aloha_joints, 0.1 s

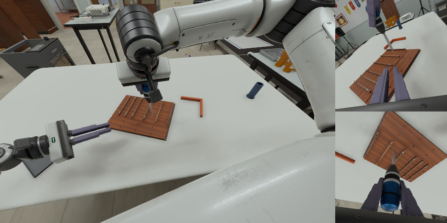R joints 110 25 -96 114 -104 88 -84, 493 -71 212, 53 -6 -84, 12 99 0, 37. L joints 19 59 -33 106 125 -46 87, 453 123 101, 25 -92 -30, -94 -15 -31, 12. Torso joints 287. Base. Head -20 50. Camera 142 -26 492, 60 -22 -77, -34 -94 0
[0.336, 1.024, -0.580, 1.856, 2.190, -0.803, 1.514, 0.09, 1.927, 0.432, -1.681, 1.988, -1.824, 1.533, -1.459, 0.29, 0.287, 0.000, 0.000, 0.000, -0.348, 0.874]

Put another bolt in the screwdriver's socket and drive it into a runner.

[0.369, 1.061, -0.576, 1.853, 2.131, -0.852, 1.450, 0.09, 1.900, 0.488, -1.712, 2.029, -1.869, 1.505, -1.479, 0.21, 0.287, 0.000, 0.000, 0.000, -0.348, 0.874]
